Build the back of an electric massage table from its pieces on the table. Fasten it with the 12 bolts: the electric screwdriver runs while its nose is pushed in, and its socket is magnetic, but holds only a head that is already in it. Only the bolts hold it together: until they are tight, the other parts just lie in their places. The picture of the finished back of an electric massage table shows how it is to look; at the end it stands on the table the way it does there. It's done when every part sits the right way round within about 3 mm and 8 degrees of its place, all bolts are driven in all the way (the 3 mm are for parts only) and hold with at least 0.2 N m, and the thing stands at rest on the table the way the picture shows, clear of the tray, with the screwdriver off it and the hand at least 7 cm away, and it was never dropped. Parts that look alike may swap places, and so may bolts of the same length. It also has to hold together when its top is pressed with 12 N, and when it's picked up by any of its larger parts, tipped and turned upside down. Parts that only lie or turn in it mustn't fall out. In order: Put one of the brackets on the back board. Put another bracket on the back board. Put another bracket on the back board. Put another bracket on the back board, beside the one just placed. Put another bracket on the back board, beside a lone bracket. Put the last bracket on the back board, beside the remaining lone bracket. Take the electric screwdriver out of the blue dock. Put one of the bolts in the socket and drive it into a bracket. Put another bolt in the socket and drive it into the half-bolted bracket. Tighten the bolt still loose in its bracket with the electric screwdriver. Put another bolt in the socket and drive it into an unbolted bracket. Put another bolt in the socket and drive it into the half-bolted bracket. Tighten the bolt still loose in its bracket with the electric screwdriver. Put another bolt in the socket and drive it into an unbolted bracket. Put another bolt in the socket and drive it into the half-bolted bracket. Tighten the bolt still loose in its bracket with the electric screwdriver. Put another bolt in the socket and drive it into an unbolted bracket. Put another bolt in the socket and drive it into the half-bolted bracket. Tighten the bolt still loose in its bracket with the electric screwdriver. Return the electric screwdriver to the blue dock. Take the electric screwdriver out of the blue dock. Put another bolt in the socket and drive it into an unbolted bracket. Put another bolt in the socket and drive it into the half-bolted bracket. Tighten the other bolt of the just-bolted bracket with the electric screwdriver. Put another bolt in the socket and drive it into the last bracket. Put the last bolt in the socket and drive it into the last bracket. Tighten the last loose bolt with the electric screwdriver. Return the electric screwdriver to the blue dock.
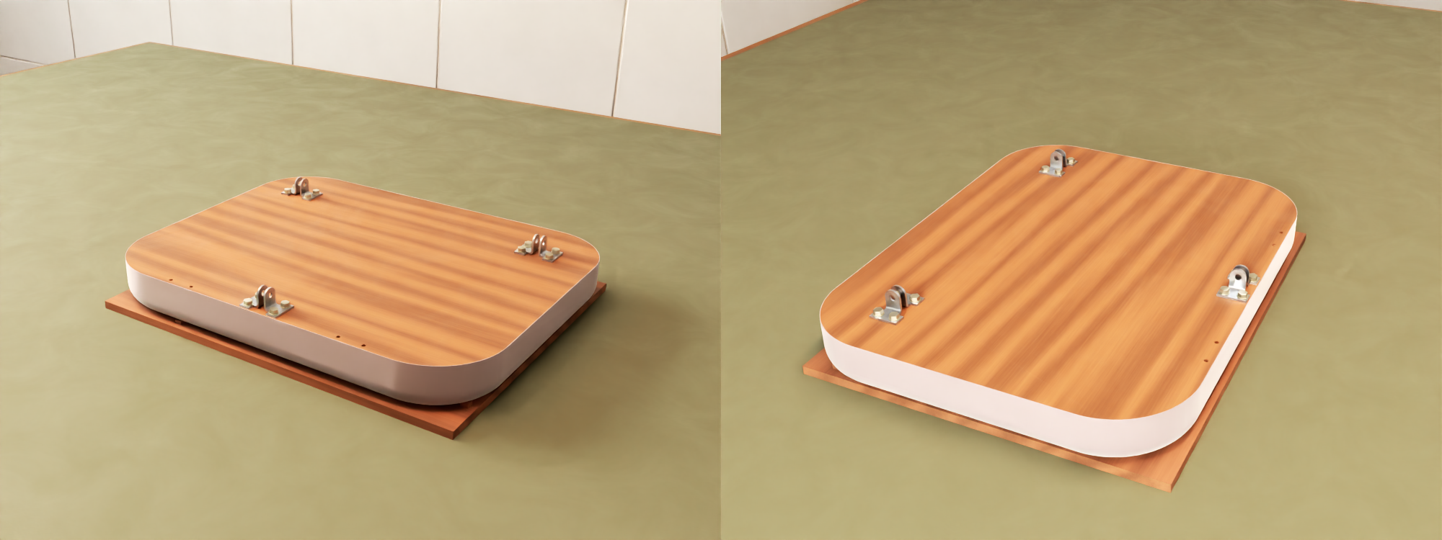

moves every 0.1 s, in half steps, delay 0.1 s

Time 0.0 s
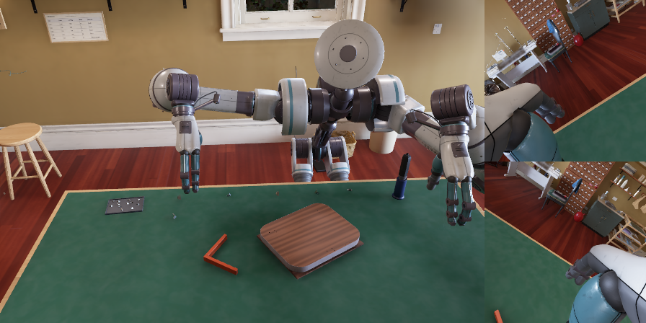C532 R461667500500600500502500400119t521487652i530630654m506630655e425657625 L626665458500600500498500600119t521514652i530370654m506370654e695691527

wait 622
R500498500 L500498500
R500492500 L500492500
R501480502e502476506 L501480502e499482502
R501468502e502458508 L501466502
R501454502e501442512 L501452502
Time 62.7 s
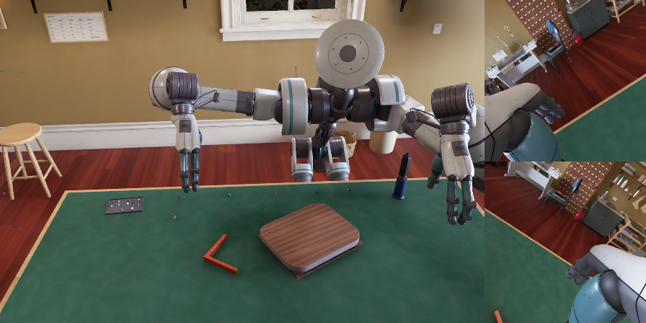C532 R461664500500600500502500400119t521487652i530630654m506630655e425652626 L626663458500600500498500600119t521514652i530370654m506370654e695687527

R501450502e503434512 L501448502
R500440500498500501500e504424514 L500442500498500501500
R500436500e504416514 L500436500e488446508
R500428500e503410512 L500428500e483440507
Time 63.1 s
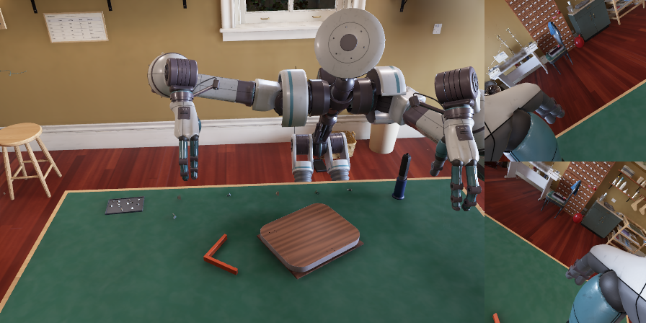C532 R461653500500600500502500400119t521487652i530630654m506630655e426637628 L626651458500600499498501600119t521514652i530370654m506370654e694676528

R498424501e501406510 L499422502e484430509
R498420501e499402511 L499420502e487424512
R501420502e497400511 L501420502e486424516
R501422502e492400510 L500422500e482426519
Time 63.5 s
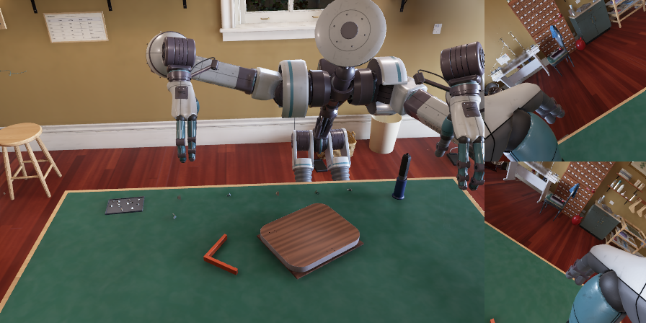C532 R461639500500600500502500400119t521487652i530630654m506630655e428622630 L626637459500600499498501600119t521514652i530370654m506370654e692665528

R500426500e488402509 L500428500e481432522
R500434500e486404508 L500434500e480438526
R500444500e482410509 L500444500e479444529
R499452498e477420506 L499454498e477454531
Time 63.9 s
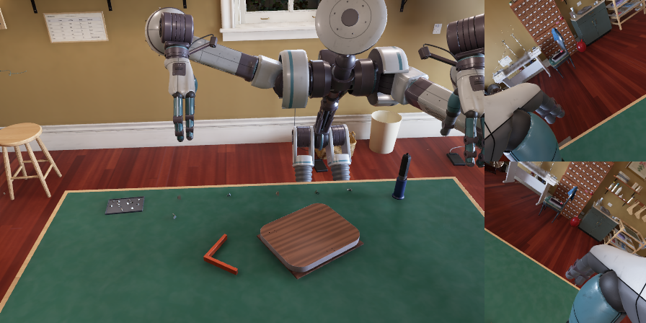C532 R461622501500600500502500400119t521487652i530630654m506630655e432600633 L626620459500600499498501600119t521514652i530370654m506370654e690648529

R499466498e474432503 L499468498e475466532
R499480498e473446501 L501480496e475478532
R499494496e473462499 L501496496e477492529
R499502496500500500500e474480497 L501506496502500499500e478500527
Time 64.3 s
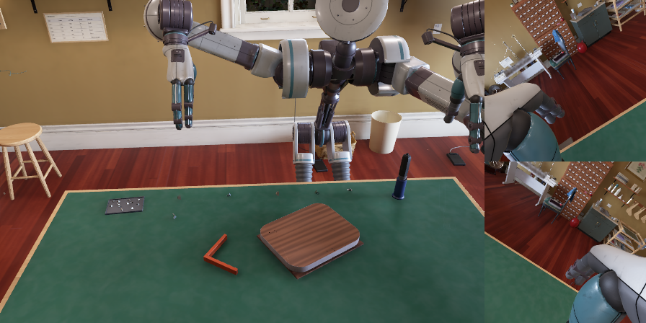C532 R461616500500600500502500400119t521487652i530630654m506630655e432590633 L626614458500600499498501600119t521514652i530370654m506370654e687644530

Re478492496 Le483502521
hold
hold
hold
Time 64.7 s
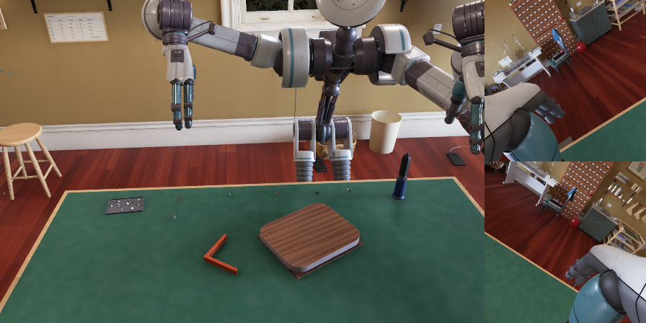C532 R461617500500600500502500400119t521487652i530630654m506630655e430589633 L626615458500600500498500600119t521514652i530370654m506370654e685645532

hold
R500494500500500500500
hold
hold
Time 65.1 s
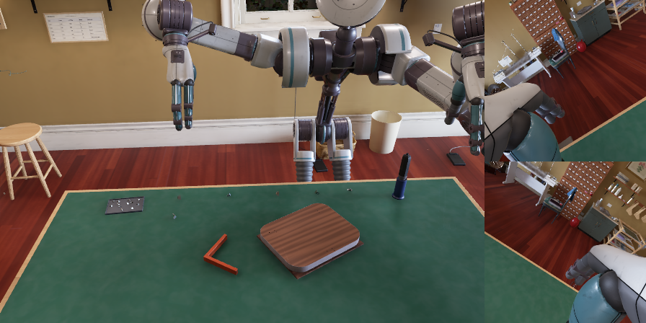C532 R461617500500600500502500400119t521487652i530630654m506630655e430589633 L626615458500600500498500600119t521514652i530370654m506370654e685645532

hold
hold
hold
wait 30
Le507496502
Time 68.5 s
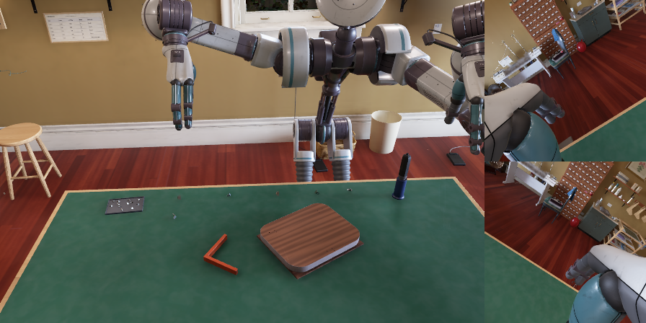C532 R461616500500600500502500400119t521487652i530630654m506630655e430589633 L626615458500600500498500600119t521514652i530370654m506370654e685644532

B499498500
B496494500
B493488500
B489483500
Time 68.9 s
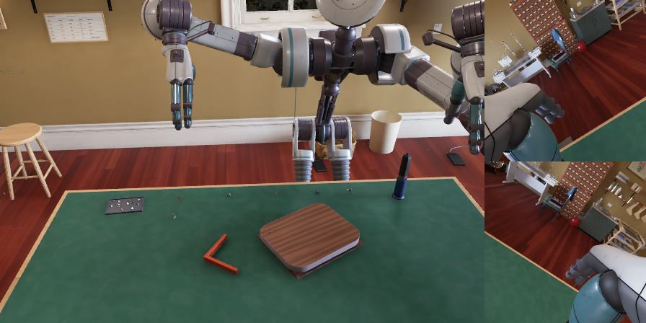C532 R460616501500600500502500400119t521487652i530630654m506630655e428589634 L625615459499600500498500600119t521514652i530370654m506370654e684644534

B487479500
L493498504 B484475500
B482472499
B480468499
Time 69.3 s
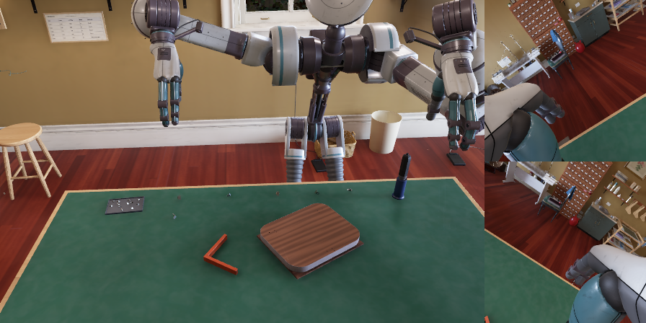C532 R449616507500600500502500400119t521487652i530630654m506630655e418589640 L614615465500600500498500600119t521514652i530370654m506370654e674644540

B479466500
B477463500
B476462500
B475460499
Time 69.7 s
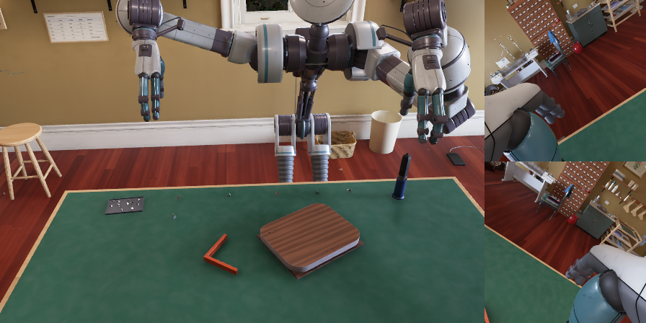C532 R436616515500600500502500400119t521487652i530630654m506630655e407589647 L601615473500600500498500600119t521514652i530370654m506370654e663644546

B475460500
B475460500
B476461500
R502500499 B477463499
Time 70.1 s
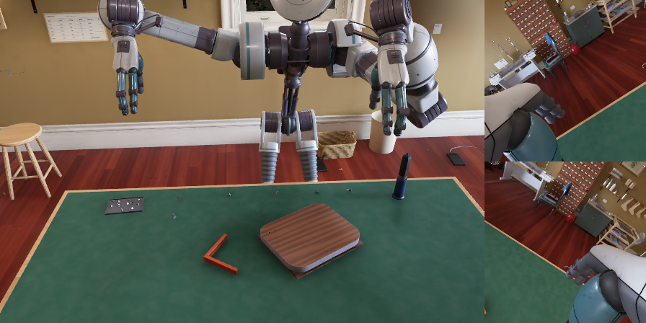C532 R417616526500600500502500400119t521487652i530630654m506630655e386589659 L582615484500600500498500600119t521514652i530370654m506370654e642644558

B478465499
B479467500
B481470500
B483473500
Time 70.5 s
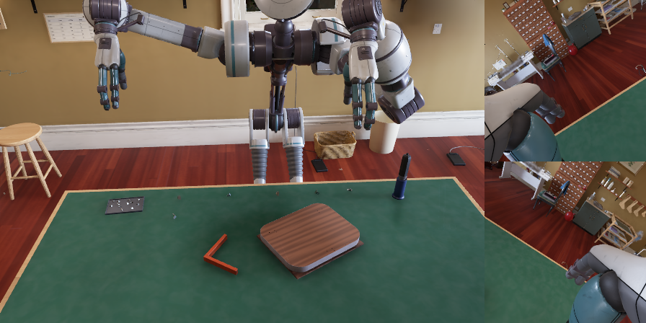C532 R404616534500600500502500400119t521487652i530630654m506630655e375589666 L569615492500600500498500600119t521514652i530370654m506370654e631644565

B486477500
B489482500
B492487500
B494492500
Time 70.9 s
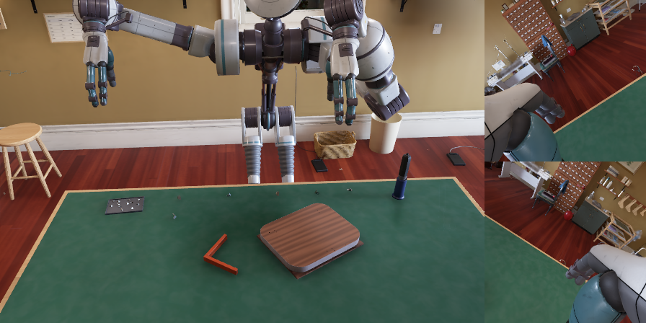C532 R395616540500600500502500400119t521487652i530630654m506630655e365589672 L560615497500600500498500600119t521514652i530370654m506370654e621644571

B497496500
hold
hold
hold
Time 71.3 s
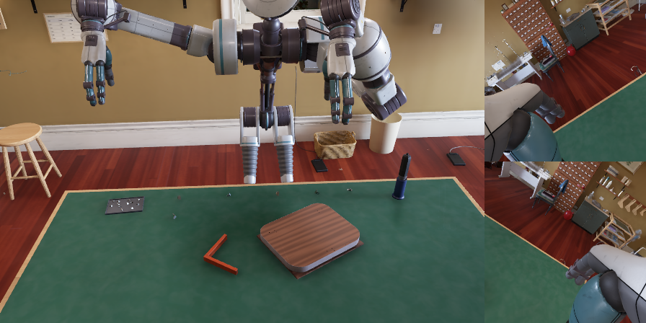C532 R394616541500600500502500400119t521487652i530630654m506630655e363589674 L559615498500600500498500600119t521514652i530370654m506370654e619644572

hold
hold
hold
hold
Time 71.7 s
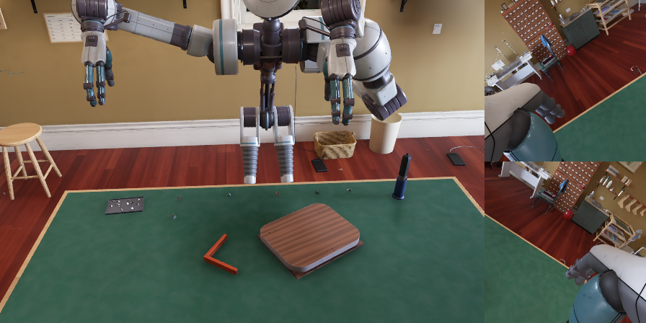C532 R394616540500600500502500400119t521487652i530630654m506630655e363589674 L559615498500600500498500600119t521514652i530370654m506370654e619644572

hold
hold
hold
hold
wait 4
